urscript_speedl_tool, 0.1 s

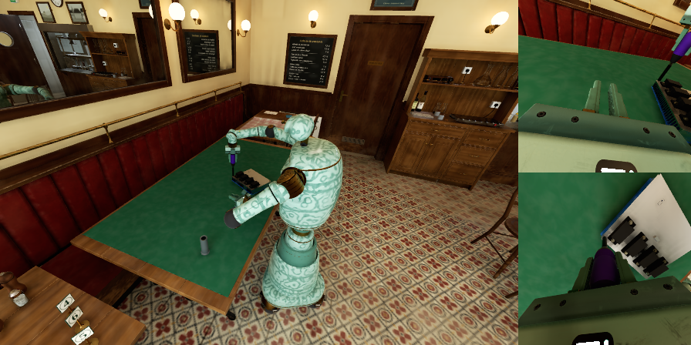R -170 806 1498, 0 100 0, 99 0 14, 37. L -140 873 1130, -79 15 60, 60 0 80, 15. Base. Camera 996, 2 52 86, 100 -4 0

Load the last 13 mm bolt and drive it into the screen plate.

speedl(in_tool([-0.004, -0.005, 0.019, 0.00, 0.00, 0.00]), a=5) # right
rq_move(192) # right
speedl(in_tool([0.000, 0.000, 0.000, 0.00, 0.00, 0.00]), a=5) # left
rq_move(220) # left
set_base([0.000, 0.000, 0.00])
